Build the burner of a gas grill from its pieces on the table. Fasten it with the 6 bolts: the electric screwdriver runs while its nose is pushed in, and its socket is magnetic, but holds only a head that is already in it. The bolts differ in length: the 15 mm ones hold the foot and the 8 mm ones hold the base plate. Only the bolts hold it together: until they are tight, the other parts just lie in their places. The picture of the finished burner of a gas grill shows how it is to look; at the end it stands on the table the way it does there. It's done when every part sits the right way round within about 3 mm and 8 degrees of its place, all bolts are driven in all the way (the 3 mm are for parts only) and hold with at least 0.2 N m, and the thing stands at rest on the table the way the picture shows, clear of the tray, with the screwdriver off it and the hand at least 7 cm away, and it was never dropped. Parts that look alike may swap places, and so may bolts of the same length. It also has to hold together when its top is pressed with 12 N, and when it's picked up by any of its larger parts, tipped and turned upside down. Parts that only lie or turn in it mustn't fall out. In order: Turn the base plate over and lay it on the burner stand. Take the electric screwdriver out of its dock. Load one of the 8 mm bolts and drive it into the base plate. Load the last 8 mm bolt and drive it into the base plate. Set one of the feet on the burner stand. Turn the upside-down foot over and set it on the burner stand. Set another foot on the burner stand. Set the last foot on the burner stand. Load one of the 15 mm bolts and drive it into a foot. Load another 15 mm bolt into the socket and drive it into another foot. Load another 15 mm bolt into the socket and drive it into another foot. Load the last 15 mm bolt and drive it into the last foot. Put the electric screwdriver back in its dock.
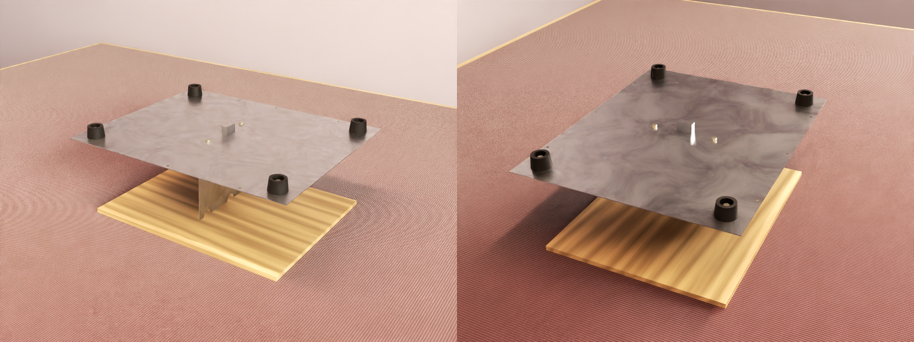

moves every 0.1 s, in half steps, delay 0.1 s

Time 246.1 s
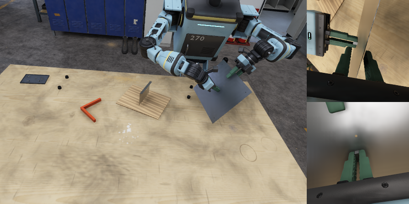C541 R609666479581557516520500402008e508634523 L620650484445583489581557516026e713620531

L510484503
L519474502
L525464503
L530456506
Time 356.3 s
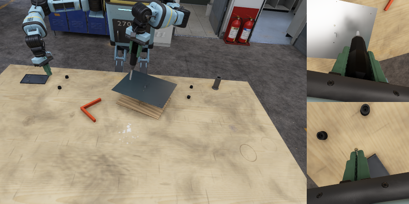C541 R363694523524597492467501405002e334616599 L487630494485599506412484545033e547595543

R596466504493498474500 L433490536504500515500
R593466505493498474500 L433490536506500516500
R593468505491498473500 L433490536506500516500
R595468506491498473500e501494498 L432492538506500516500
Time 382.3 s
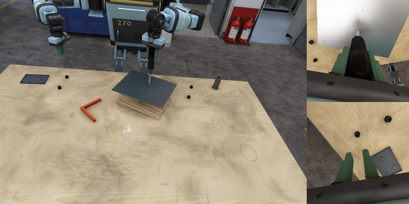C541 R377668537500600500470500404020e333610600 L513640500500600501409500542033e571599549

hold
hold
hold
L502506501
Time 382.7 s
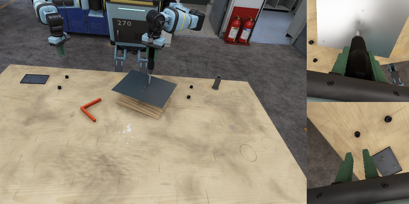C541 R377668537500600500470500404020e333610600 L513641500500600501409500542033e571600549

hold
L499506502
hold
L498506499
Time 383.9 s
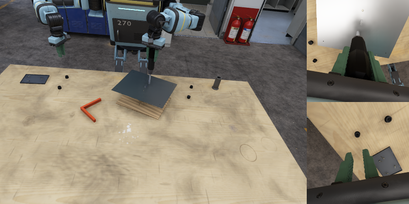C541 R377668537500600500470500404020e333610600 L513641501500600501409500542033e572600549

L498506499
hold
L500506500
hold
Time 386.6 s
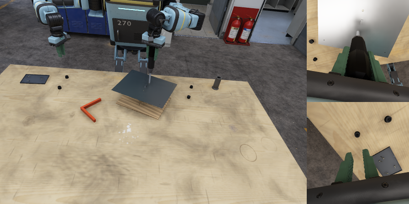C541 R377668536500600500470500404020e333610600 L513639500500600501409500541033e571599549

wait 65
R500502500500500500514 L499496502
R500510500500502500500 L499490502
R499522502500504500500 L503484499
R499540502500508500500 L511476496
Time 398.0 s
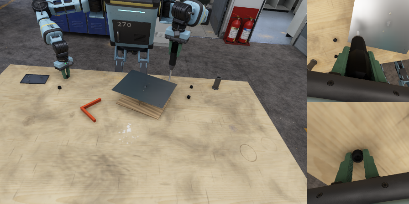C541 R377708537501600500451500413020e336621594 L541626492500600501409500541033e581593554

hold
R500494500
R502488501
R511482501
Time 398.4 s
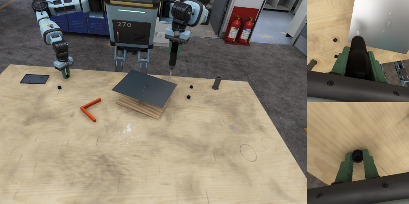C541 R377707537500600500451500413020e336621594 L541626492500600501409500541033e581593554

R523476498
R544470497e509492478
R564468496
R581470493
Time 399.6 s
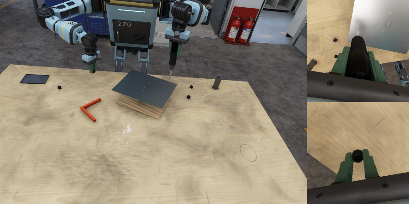C541 R425690534500600500451500413020e354622566 L541626492500600501409500541033e581593554

R595472493
R597472494
R597474494e583492449
R597474492
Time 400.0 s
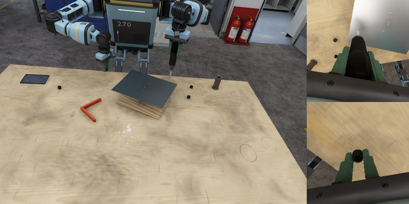C541 R446684532500600500451500413020e369623553 L541626492500600501409500541033e581593554

R597472492
R597474492
R597474494
R595476493
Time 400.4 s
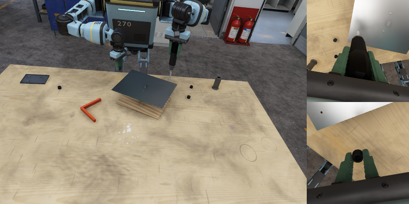C541 R470678530500600500451500413020e394621543 L541626492500600501409500541033e581593555

R590480493
R576490495
R556502499
R532514498
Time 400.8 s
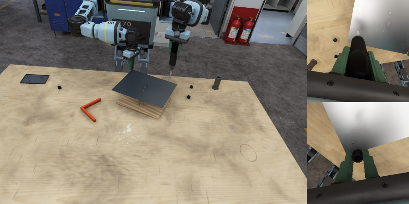C541 R485675529500600500451500413020e407620540 L541626492500600501409500540033e581593555

R514520498
R504516500
R502510501
R500506500
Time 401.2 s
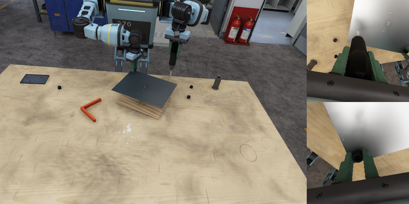C541 R488679529500600500451500413020e412622540 L541626492500600501409500541033e581593555

hold
hold
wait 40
R499504502
R499508502
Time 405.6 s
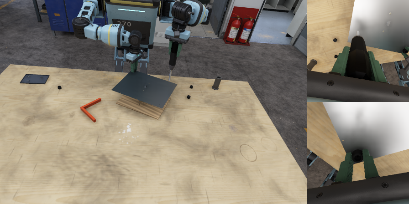C541 R488679529500600500451500413020e412622540 L541626492500600501409500541033e581593555

hold
R500504500
R500504500
R500504500500500500514
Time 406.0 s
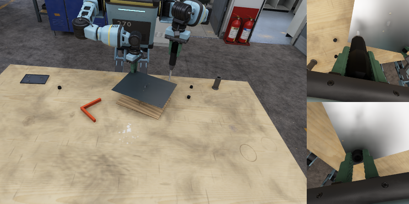C541 R488681529500600500451500413020e412623540 L541626492500600501409500541033e581593555

R500500500500500500511
hold
hold
hold
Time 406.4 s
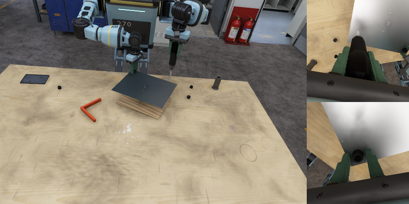C541 R488681529500600500451500413031e412623541 L541626492500600501409500541033e581593555

R500496500
R500492500
R500486500
R499478502
R499468502
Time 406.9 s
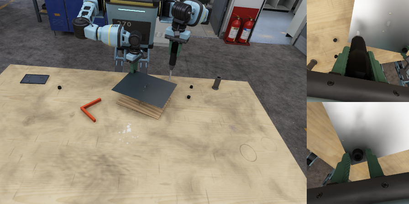C541 R488679529500600500451500413031e412621540 L541626492500600501409500541033e581593555

R500462500
R500460500
R500464500
R500474500
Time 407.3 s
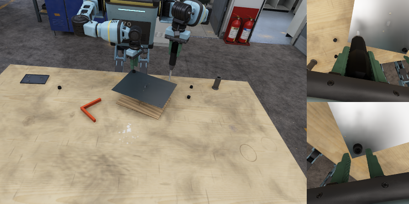C541 R488672529500600500451500413031e412618540 L541626492500600501409500541033e581593555

R500482500
hold
R499498502
hold
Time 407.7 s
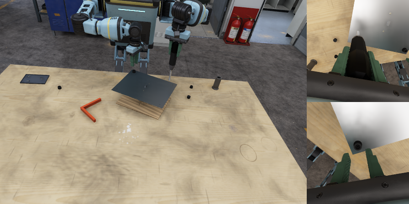C541 R488668529500600500451500413031e412616540 L541626492500600501409500541033e581593555

hold
R500500500
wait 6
B501502504
B504507511
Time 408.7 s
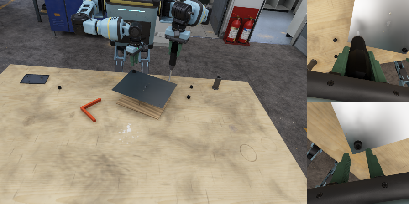C541 R489668529500600500451500413031e412616539 L541626492500600501408500540033e581593555

B507513520
B509519529
B511524538
B513529545
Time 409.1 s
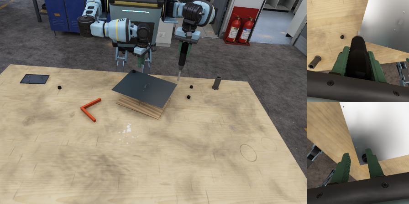C541 R502668527500600500457500410031e422616534 L557626494500600501406500534033e590593558

B515532550
B516535554
B517536557
B517537558
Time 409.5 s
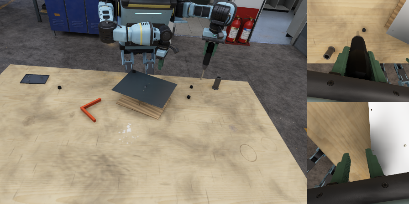C541 R534668527500600500472500404031e452616522 L593626502500600501402500519033e615593570

B516536557
B516535554
B515533550
B513529546
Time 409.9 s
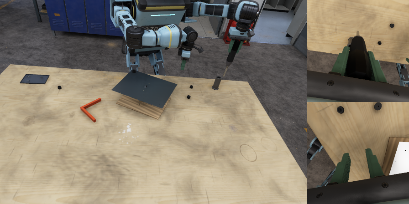C541 R571668533500600500490500400031e497616512 L634626520500600501400500501033e646593593

B511525539
B510520531
B507514523
B504508514
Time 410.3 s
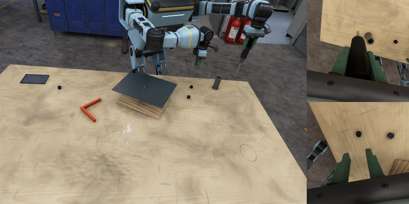C541 R591668539500600500500500400031e519616511 L655626532499600501400500491033e659593606

hold
hold
hold
hold
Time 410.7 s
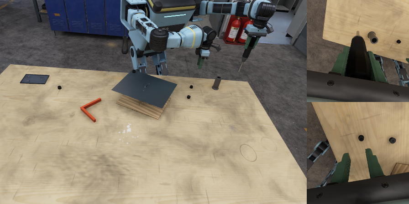C541 R592668539500600500501500400031e520616511 L656626533500600501401500490033e660593607

hold
hold
hold
hold
hold
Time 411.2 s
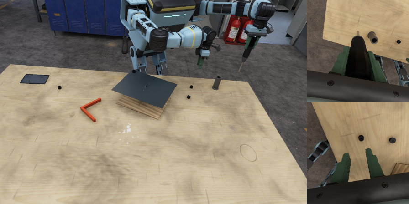C541 R592668539500600500501500400031e520616510 L656626533500600501401500490033e659593607

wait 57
R498500499500500500503
R495500491499498502500
R492500480498494508500
R485500466496490513500
R480500455496486518500
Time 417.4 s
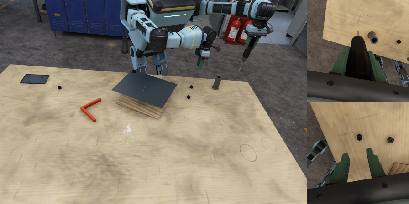C541 R591668537498600500503500400034e520616510 L656626533500600501401500490033e660593607

R476500439494484522500
R473504431492480525500
R473514436491478527500e513482506
R478528445491478527500e520480510
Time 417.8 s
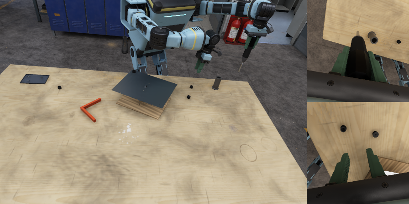C541 R585669523480598493518497402034e521612511 L656626533500600501401500490033e660593607

R482544455491480527500
R485558466493480528500
R489568472491478527500
R489576477492478525500
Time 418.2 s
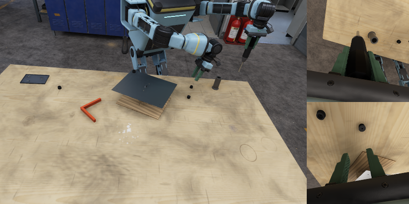C541 R582679514462591483534497406034e528615515 L656626533500600501401500490033e660593607

R490578480492480525500
R491574482493482523500
R494568486494484517500
R496562489496488513500
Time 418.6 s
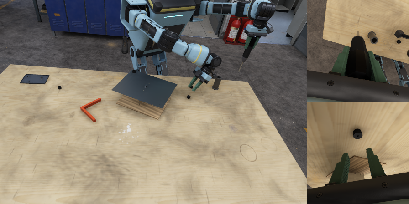C541 R580694510451583474546499411034e534622521 L656626533500600501401500490033e660593607

R498548495
R499534497499498502500
R499520497
R500510500
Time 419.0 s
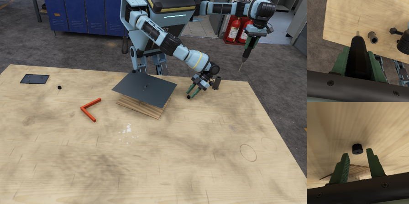C541 R579704508447579469551501414034e538630526 L656626533500600501401500490033e660593607

hold
hold
hold
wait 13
R499504502
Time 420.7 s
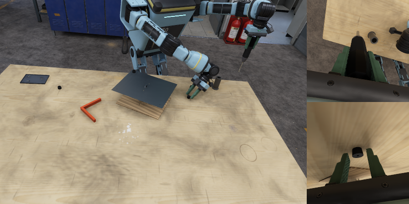C541 R579706508447579469551500414034e538630527 L656626533500600501401500490033e660593607

R500506500
R500506500
R500504500
hold
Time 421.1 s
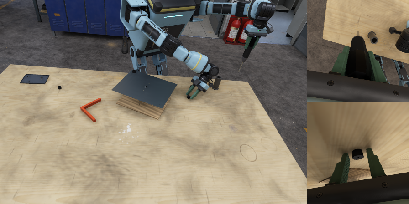C541 R579707508447579469551500414034e538631527 L656626533500600501401500490033e660593607

R498502499
R498502499500498500466
hold
hold
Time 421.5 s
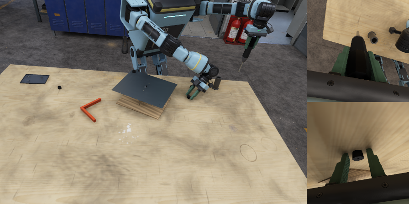C541 R579707508447579469552500414022e538631527 L656626533500600501401500490033e660593607

hold
hold
R500496500
R500492500
R502488501501500498500
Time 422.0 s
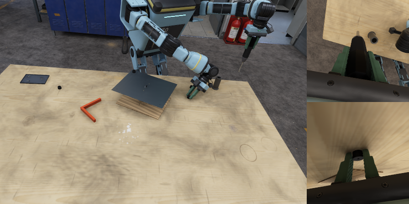C541 R579707508447579469552500414021e538631527 L656626533500600501401500490033e660593607

R501486503504498497500
R503486504509496491500
R505488503515494487500
R507490504520492483500
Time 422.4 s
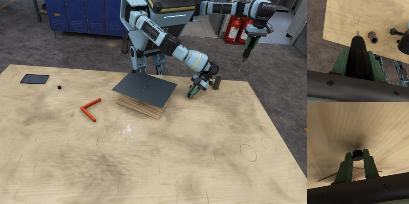C541 R580704509451582470553501415021e536629524 L656626533500600501401500490033e660593607

R508496506524490478500
R510500507527488477500
R511500505527488476500
R513500506527490476500
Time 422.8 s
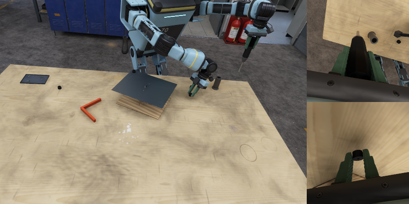C541 R582703510467593484561508421021e526626515 L656626533500600501401500490033e660593607

R510500507527490476500
R510500507527488477500
R510500507527488477500
R510500507527488476500
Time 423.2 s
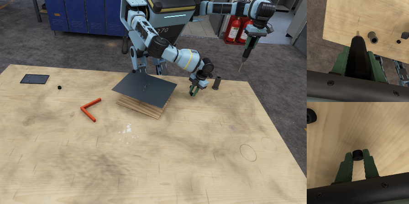C541 R584703511483599499568511427021e519627512 L656626533500600501401500490033e660593607

R510500507526488475500
R510500507526488475500
R510500507527488477500
R511500505527490477500
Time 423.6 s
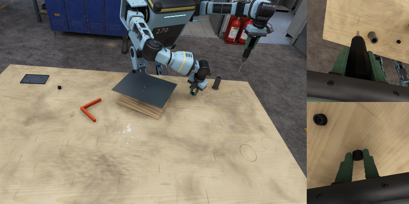C541 R587703513502598520577511438021e510632509 L656626533500600501401500490033e660593607

R511500505527490476500
R510500507527488476500
R510500507527488476500
R510500507525488476500
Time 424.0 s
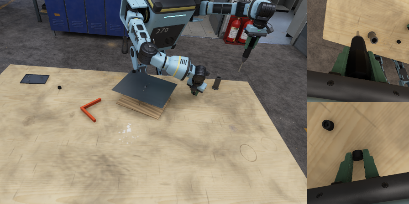C541 R589703514514591538583510446021e507637509 L656626533500600501401500490033e660593607

R510500507525488476500
R510500507525490476500
R510502507524490478500
R509506504520492483500
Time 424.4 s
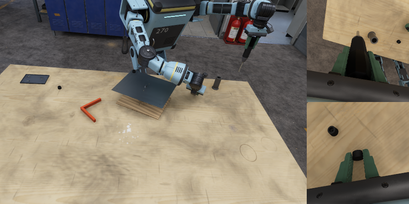C541 R591703515527577558589503455021e507644512 L656626533500600501401500490033e660593607

R505510503514494489500
R504512502507496495500
R502512501
R500510500
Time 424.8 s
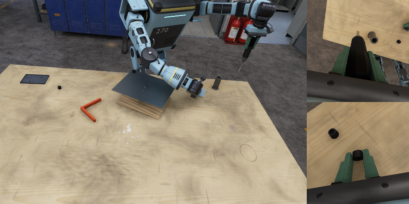C541 R592705516529569566591500459021e510647515 L656626533500600501401500490033e660593607

R498506499500500500515
R497502501500500500507
hold
hold
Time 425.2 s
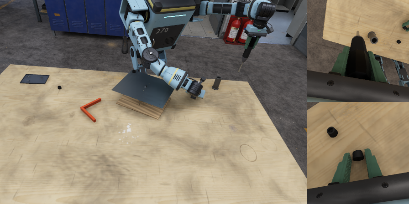C541 R592706516529569566591500459028e511647515 L656626533500600501401500490033e660593607

R500500500
hold
R500500500497500501500
R500498500492500503500
R500496500486500506500
R500496500480500510500
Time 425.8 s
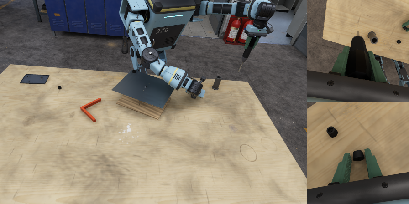C541 R592707516529571564591500459028e510647515 L656626533500600501401500490033e660593607

R500498500472500511500
R499500502469500514500
R500500500466500515500
R502500501466500515500
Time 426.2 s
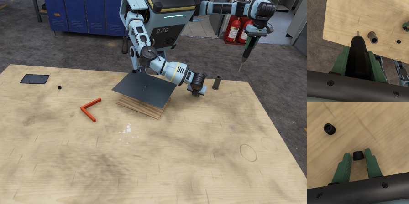C541 R592706516522584549591500459028e508642512 L656626533500600501401500490033e660593607

R502500501466500515500e516464494
R500500500466500515500
R500498500468500516500
R499500502468500516500
